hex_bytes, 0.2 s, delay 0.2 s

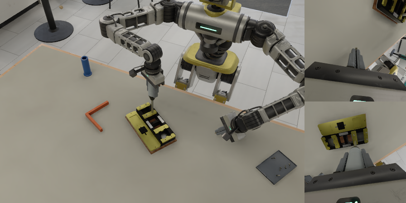R 1 857 850, 0 100 0, -55 0 83, 38. L 291 967 713, -38 85 37, -40 -51 76, 2. Base. Camera 1799, 0 74 68, 100 0 0

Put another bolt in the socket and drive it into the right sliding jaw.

800800800800800800BFA93B90F90962F97BB6CFF3800800800
